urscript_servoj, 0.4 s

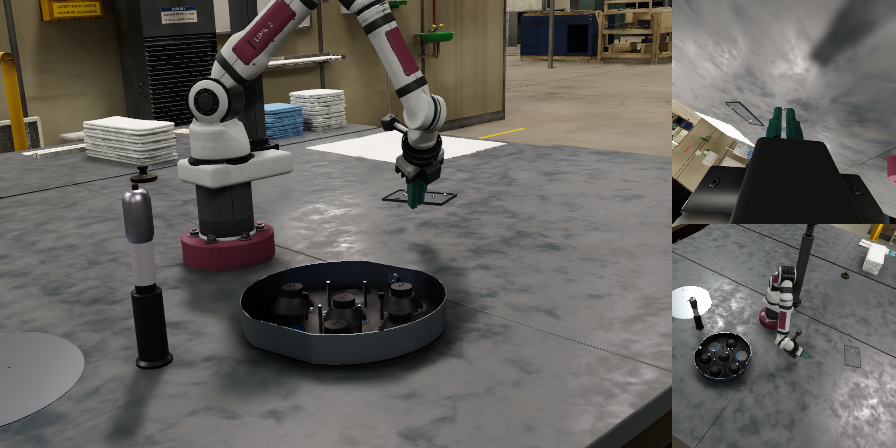R joints -33 40 113 35 62 -16, 189 305 77, -49 42 -77, -24 -91 -34, 6. Camera 1169 -741 435, -73 63 -27, 66 75 -5
servoj([-0.5819, 0.6996, 1.9783, 0.6047, 1.0763, -0.2864])
rq_move(236)

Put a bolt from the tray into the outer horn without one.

servoj([-0.3611, 0.5972, 2.0464, 0.4787, 0.9359, -0.4175])
rq_move(243)
